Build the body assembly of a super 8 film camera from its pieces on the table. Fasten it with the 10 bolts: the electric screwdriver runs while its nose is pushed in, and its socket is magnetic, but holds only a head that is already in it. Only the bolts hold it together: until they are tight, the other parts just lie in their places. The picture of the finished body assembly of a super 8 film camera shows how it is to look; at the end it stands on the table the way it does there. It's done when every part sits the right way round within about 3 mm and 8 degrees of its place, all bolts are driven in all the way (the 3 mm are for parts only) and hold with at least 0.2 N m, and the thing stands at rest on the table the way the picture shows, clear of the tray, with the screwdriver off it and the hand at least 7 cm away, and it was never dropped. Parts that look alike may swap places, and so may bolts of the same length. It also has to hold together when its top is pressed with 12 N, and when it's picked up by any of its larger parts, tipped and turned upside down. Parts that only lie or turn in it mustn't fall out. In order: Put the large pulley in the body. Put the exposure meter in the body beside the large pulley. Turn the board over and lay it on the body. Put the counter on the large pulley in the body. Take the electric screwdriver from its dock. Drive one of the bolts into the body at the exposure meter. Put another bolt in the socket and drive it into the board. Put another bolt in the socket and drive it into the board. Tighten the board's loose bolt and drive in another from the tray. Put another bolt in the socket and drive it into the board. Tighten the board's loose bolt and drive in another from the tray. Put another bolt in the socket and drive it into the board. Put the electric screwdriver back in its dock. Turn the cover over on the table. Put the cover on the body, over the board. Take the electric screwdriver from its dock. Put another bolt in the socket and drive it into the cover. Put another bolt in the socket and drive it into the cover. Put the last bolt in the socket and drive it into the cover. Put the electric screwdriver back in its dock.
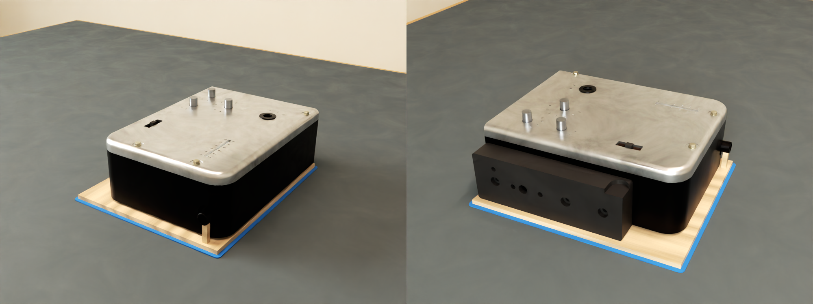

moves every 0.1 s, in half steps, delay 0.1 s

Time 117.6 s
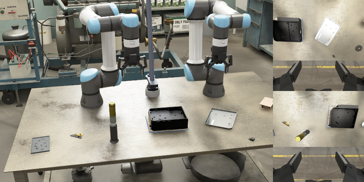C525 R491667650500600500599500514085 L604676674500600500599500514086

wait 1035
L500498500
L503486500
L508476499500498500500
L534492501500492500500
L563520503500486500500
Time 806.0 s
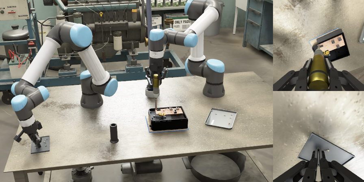C525 R364755629514598514430500571002 L524700701499600499595501468037

hold
hold
hold
hold
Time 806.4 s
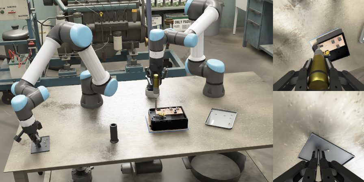C525 R364755629514598514430500571002 L524700701499600499595501468037

hold
hold
L502496501
L502486501
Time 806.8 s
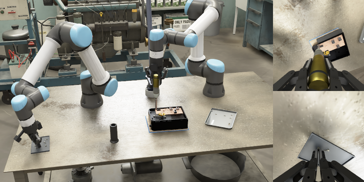C525 R364755629514598514430500571002 L524700701499600499595501468037

L500470503
L500448503
L500448500
L500464500
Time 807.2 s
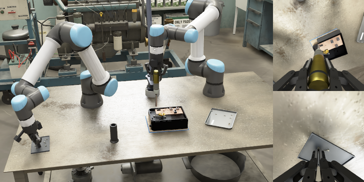C525 R364755629514598514430500571002 L524691701499600500595501468037

L500480500
hold
hold
hold
hold
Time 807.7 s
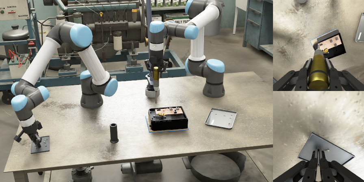C525 R364755629514598514430500571002 L524689701499600500595501468037

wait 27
L503494500
L510486500
L524484501
L546492505
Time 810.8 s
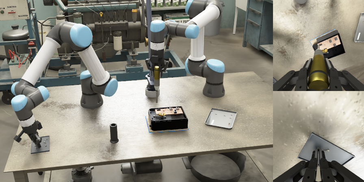C525 R364755629514598514430500571002 L527687702499600500595501468037

L561498506
L559496505
L546498503
L527506501
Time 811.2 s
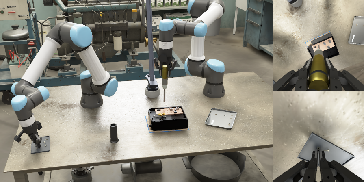C525 R364755629514598514430500571002 L539687703498600500595502468037

L513510500
L503506500
L500500500
hold
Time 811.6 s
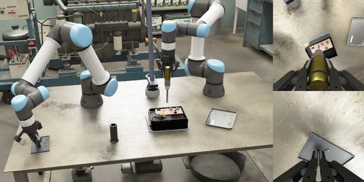C525 R364755629514598514430500571002 L540689703499600500595501468037

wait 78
L500500500
L502510501
L502522501
L500532503
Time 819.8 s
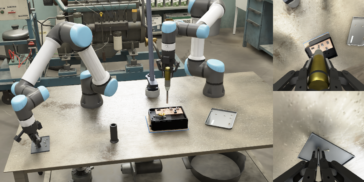C525 R364755629514598514430500571002 L540692703499600500595501468037

L500532503
L502524501
L501514498
L500506500
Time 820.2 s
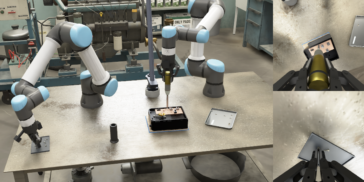C525 R364755629514598514430500571002 L541697703499600500595501468037

hold
L500498500
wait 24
L500498497
hold
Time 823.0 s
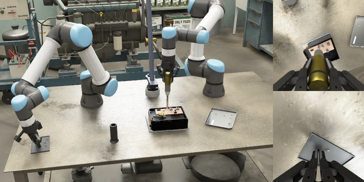C525 R364755629514598514430500571002 L541698703499600500595501468037

L500500497
L501502498
hold
L500500503
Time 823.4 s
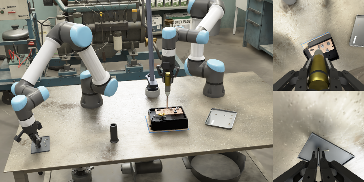C525 R364755629514598514430500571002 L541698702499600500595501468037

hold
L499500502
L497500500
L498500499
